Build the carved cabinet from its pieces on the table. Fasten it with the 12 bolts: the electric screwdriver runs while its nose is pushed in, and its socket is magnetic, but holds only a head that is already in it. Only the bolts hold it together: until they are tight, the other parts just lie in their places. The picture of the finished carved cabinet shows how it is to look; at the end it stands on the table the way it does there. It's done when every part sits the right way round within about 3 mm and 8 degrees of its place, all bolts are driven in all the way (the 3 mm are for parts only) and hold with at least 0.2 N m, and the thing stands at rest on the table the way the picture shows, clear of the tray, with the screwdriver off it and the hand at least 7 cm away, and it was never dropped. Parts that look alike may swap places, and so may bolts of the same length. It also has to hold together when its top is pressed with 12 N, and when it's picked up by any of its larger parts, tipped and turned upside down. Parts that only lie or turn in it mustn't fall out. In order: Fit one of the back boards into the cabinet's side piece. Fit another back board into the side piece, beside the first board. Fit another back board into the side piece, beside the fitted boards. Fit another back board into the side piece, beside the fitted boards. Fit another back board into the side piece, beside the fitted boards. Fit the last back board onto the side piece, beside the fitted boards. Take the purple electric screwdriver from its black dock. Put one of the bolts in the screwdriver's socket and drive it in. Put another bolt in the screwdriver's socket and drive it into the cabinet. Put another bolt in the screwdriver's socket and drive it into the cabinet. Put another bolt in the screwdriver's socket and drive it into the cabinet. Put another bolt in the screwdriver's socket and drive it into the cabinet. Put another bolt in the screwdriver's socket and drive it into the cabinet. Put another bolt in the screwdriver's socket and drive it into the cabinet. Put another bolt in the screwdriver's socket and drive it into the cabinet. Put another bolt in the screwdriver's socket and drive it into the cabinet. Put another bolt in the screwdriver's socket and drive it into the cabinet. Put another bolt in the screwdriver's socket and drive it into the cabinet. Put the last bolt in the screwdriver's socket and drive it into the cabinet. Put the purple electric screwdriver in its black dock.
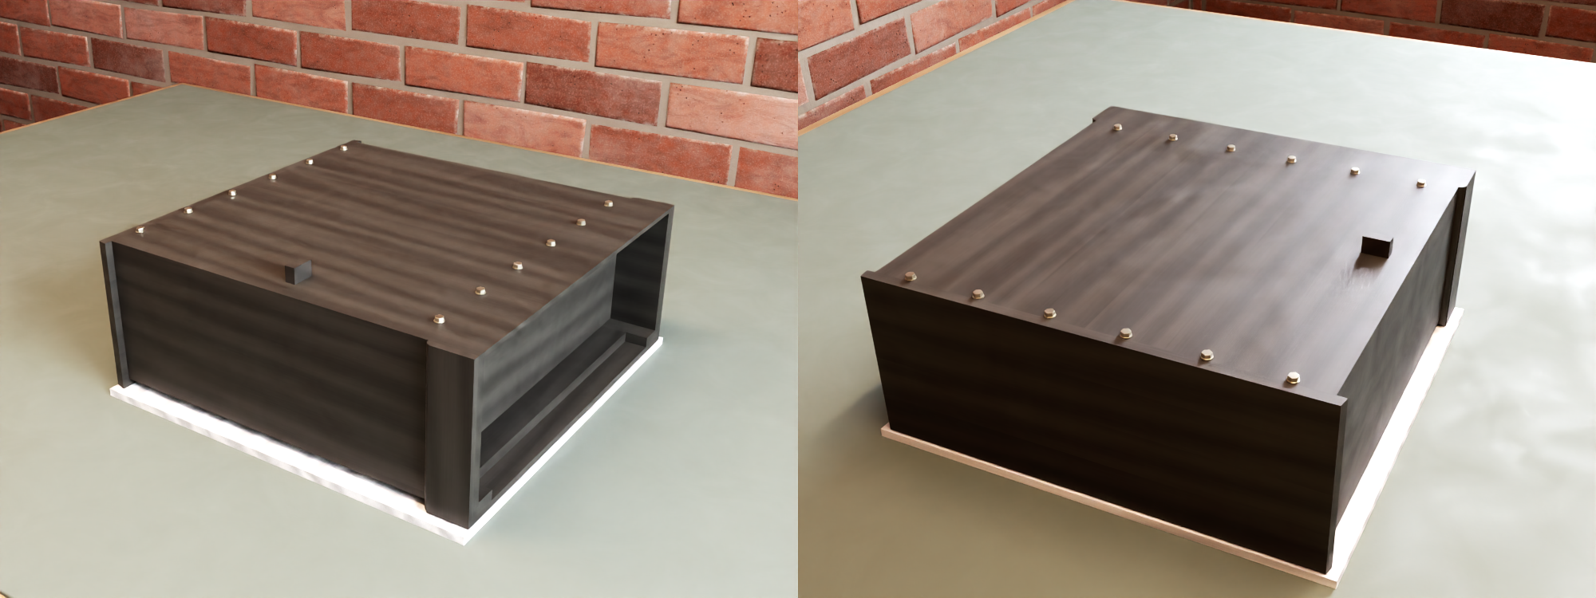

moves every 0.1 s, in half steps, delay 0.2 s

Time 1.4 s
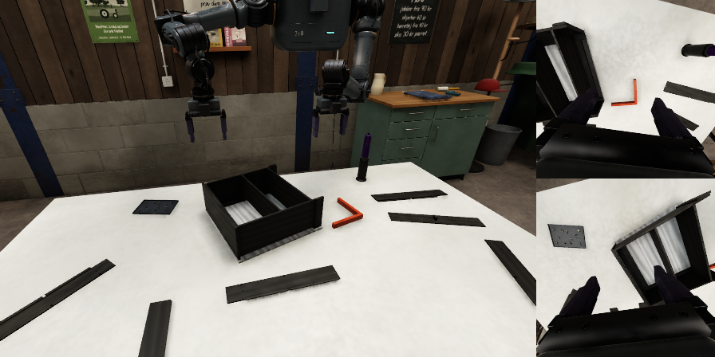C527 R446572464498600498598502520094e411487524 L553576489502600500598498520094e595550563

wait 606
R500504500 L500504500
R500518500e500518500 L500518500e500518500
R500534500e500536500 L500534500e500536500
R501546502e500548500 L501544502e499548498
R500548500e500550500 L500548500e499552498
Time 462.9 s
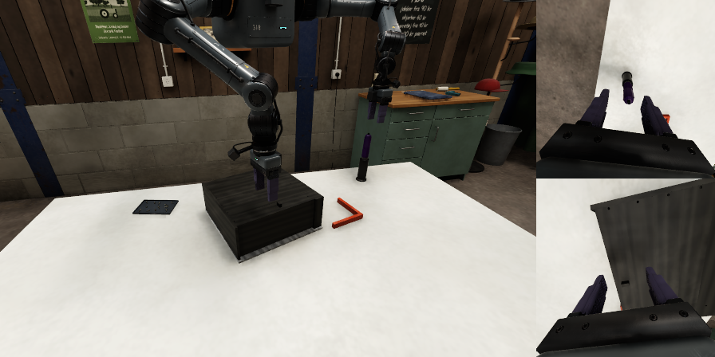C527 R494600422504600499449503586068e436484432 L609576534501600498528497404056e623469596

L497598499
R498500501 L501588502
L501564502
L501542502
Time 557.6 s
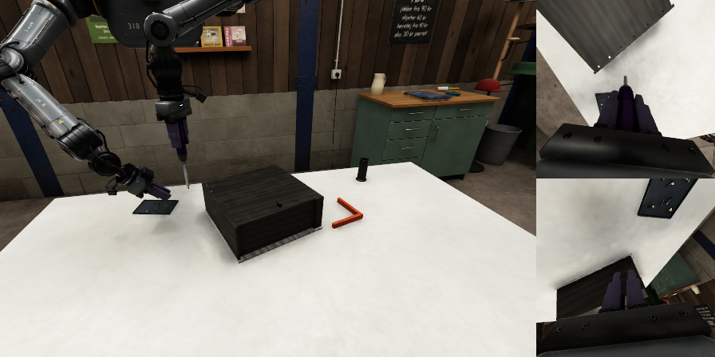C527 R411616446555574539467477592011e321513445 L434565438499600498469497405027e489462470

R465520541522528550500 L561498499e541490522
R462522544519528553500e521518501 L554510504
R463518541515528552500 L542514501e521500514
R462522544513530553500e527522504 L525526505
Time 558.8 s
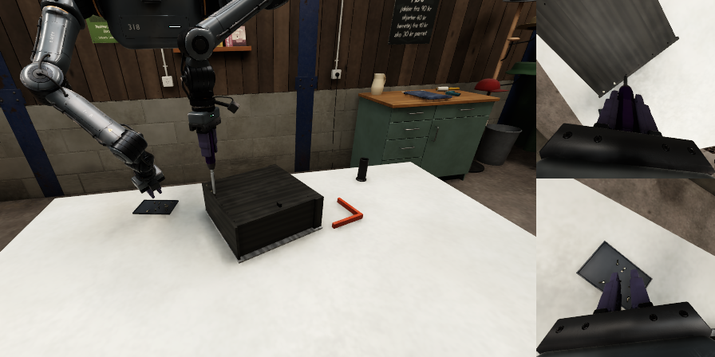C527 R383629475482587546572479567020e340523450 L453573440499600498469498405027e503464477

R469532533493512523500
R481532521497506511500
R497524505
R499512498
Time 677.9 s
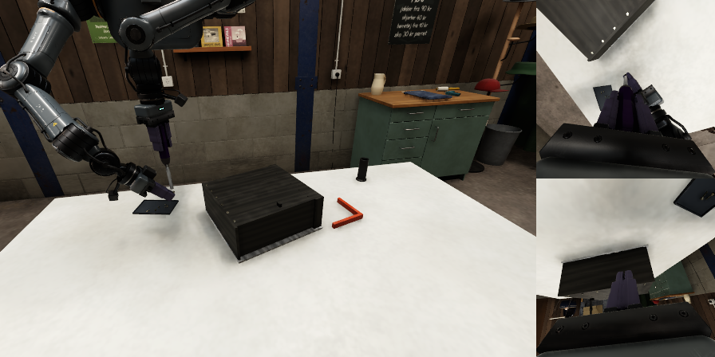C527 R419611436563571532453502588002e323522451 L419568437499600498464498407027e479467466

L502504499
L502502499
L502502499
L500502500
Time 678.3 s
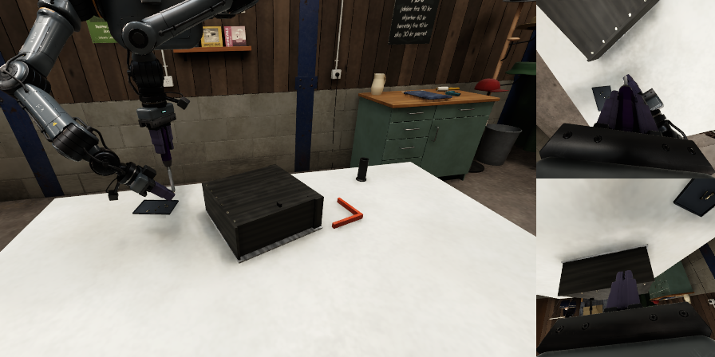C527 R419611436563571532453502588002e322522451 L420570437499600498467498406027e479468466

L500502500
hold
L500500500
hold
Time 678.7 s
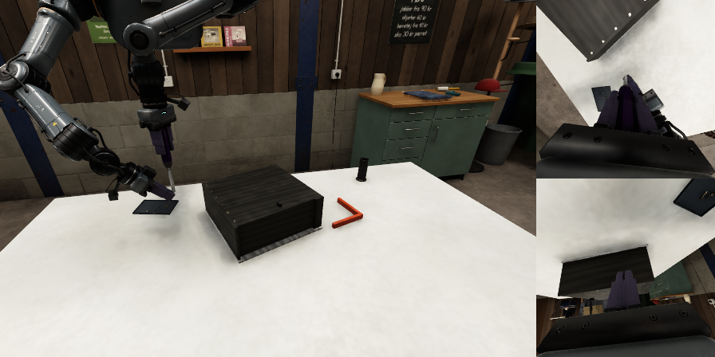C527 R419611436563571532453502588002e322522451 L420571437499600498467498406027e479469466

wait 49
R500500500500500500514
R500500500500500500509
hold
hold
hold
hold
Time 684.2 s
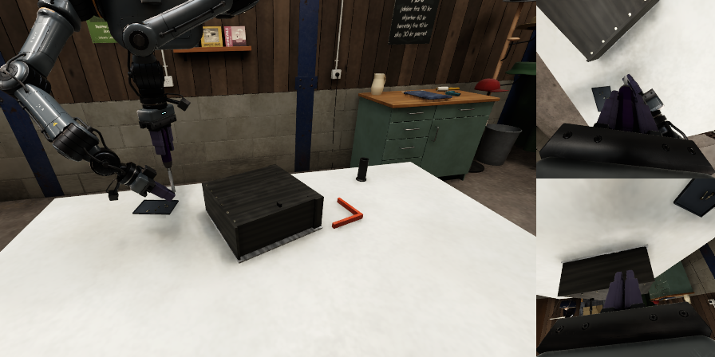C527 R419611436563571532453502588007e322522451 L420571437499600498467498406027e479469466

hold
L500488500
L502476499
L514476498
R499502503 L529482499
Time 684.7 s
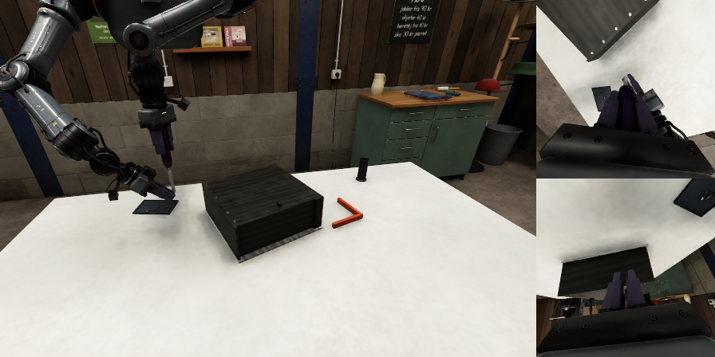C527 R419611436563571532453502588011e322522451 L420570437499600498467498406027e479468466

R490510514501504504500 L551490502
R478518528504512511500 L570496502
R471524539509522522500 L587498501e566484529
R467528542512532532509 L595498501
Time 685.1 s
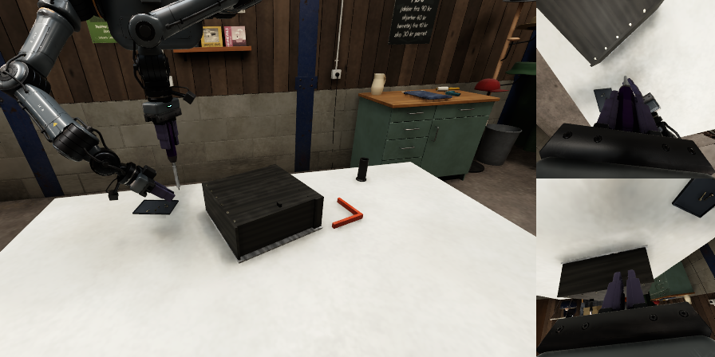C527 R418612437562572531454501589011e321523451 L427566437499600498467498406027e485465468

R464530543514540537500 L601498501
R460530546513546540500 L600498503
R462528544510548539500 L599498501e562486543
R461528542508550537500 L602500503
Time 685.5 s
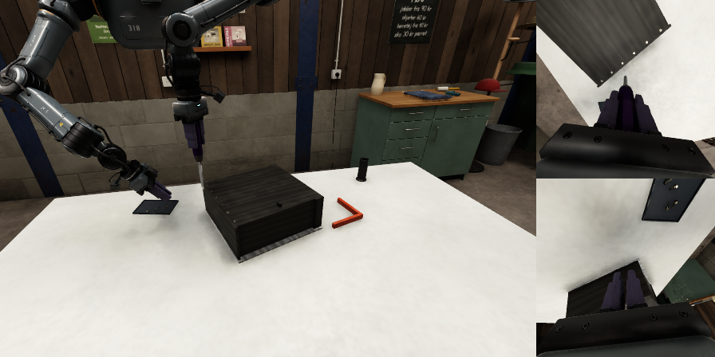C527 R410618446551582524478485596011e315526457 L447566438499600498467498406027e501463476

R461530542505552536500 L602500503
R460530545503552535500 L601500505
R462528544500552534500 L600500503e544490545
R463528541498554532500e504526530 L599500501
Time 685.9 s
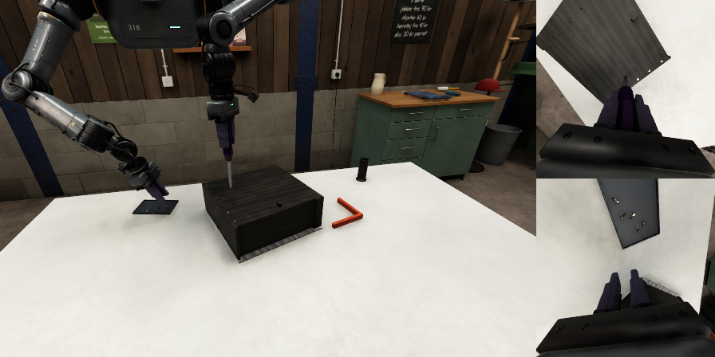C527 R400624456533594513522479595020e312530464 L470566439499600498467498406027e514461486

R463530541495554531500 L599500501e534492541
R461532542492552528500 L599500506
R465534541492542521500 L599498501
R466540538494530514500 L600502503
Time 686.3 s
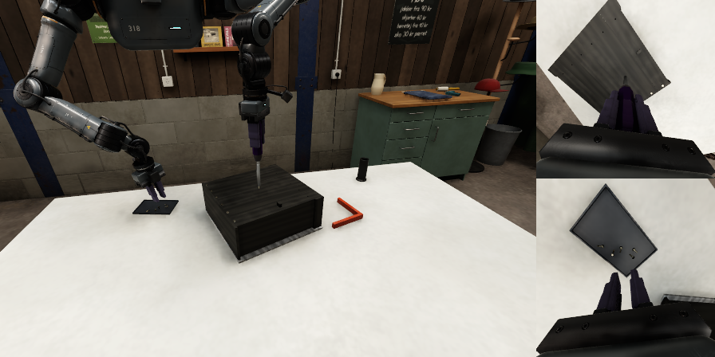C527 R391631466511599502562491578020e312535472 L492567440499600498467498406027e523460496

R478536524496516508500 L595500501
R492530507499504503500 L591502502
R501516497 L582510501
R501504497 L565520500
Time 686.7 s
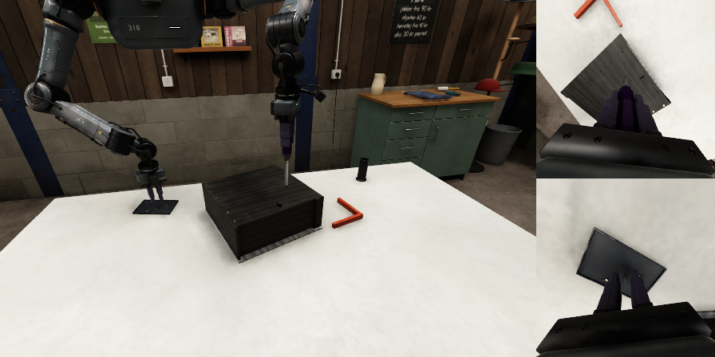C527 R384638474500600497579502561020e312538479 L511567441499600498467498406027e527460503

L536524501
L513524500
L502514499
hold
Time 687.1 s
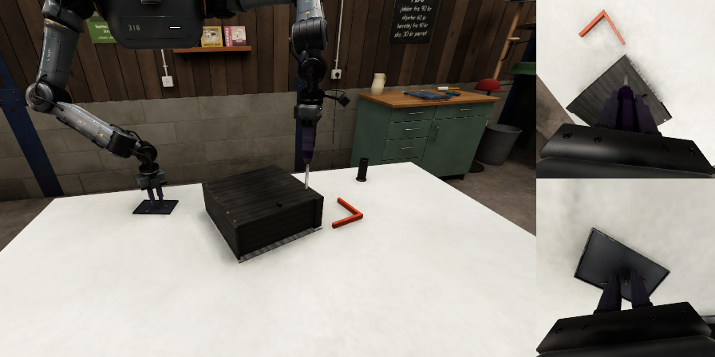C527 R384641474499600496579503561020e312539479 L528571441499600498467498406027e528463505

L500498500
hold
hold
hold
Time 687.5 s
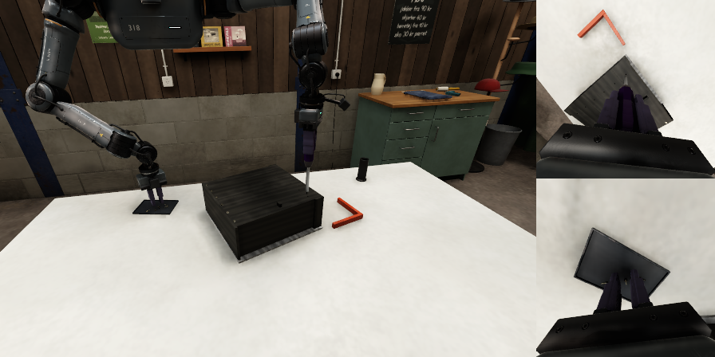C527 R384641474499600496579503561020e312539479 L528573441499600498467498406027e528464504

hold
hold
hold
hold
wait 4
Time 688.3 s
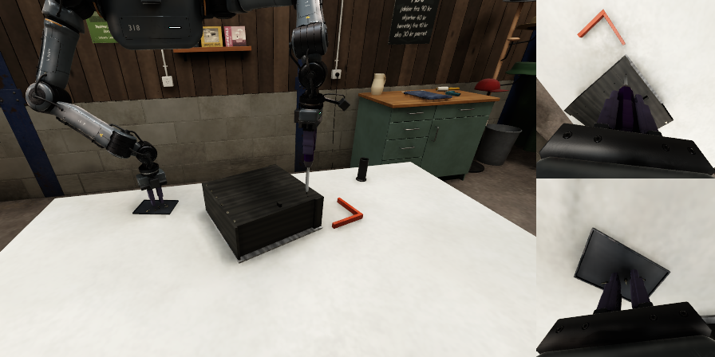C527 R384641474499600496579503561020e312539479 L528573441499600498467498406027e528464504

hold
hold
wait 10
R500500500500500500492
R500502500 L502500499
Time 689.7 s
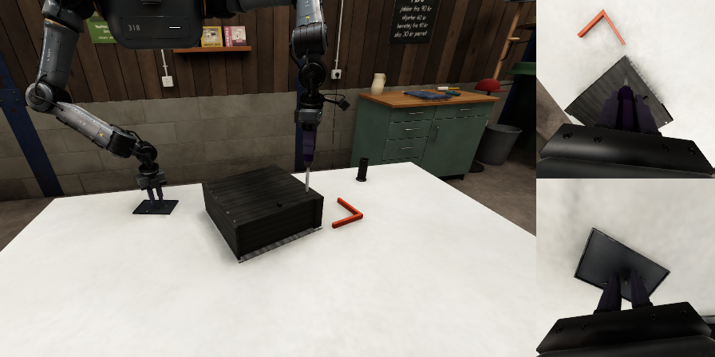C527 R384641474499600496579503561020e312539479 L528573441499600498467498406027e528464504

R500504500500502500500 L505502496
R500504500500504500500 L505504496
R499506498500504500500 L504504499
R499508498500504500500 L502504499
R500508500 L502502499
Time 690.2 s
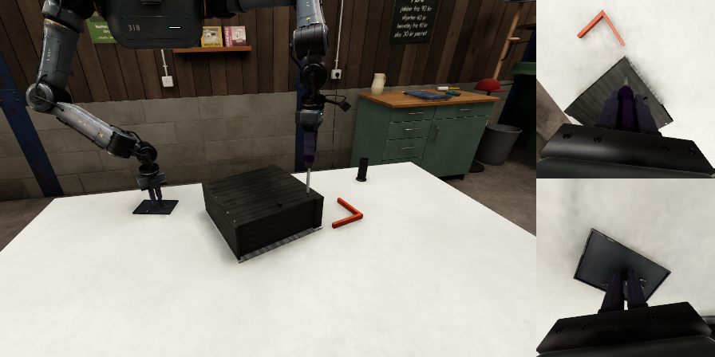C527 R384641474499600496580503560012e312539479 L529574441499600498467498406027e528464504

R500506500 L502500499
R499506498 L502502499
R499506498
R500506500 L499502498
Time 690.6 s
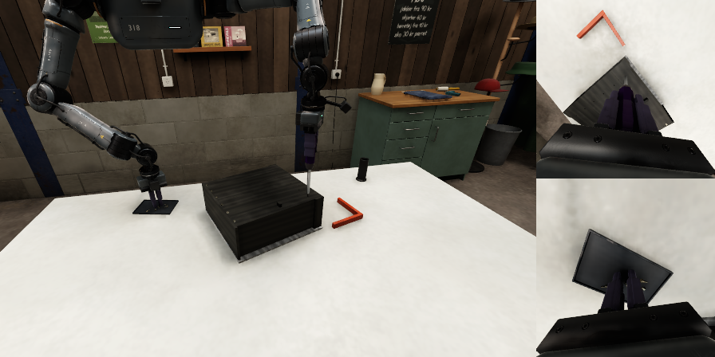C527 R383643474499600497581503558012e313539480 L529575441499600498467498406027e528465504

R498506501 L499504498
R500504500 L500502500
hold
R502502499
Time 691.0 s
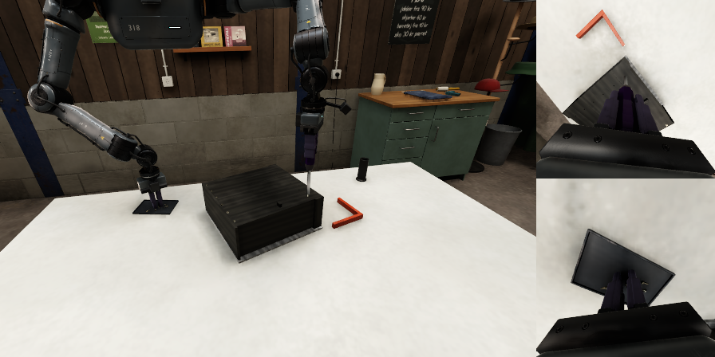C527 R383644474499600497581503558012e313539480 L529576441499600498467498406027e527465503

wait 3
R502502499500502500496
hold
R502500499500500500500
hold
hold
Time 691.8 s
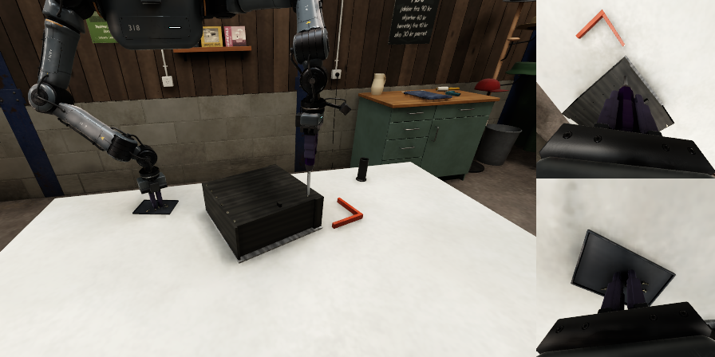C527 R383645474499600497582503558012e313539480 L529576441500600498467498406027e528465503

R500500500500500500497
hold
hold
hold
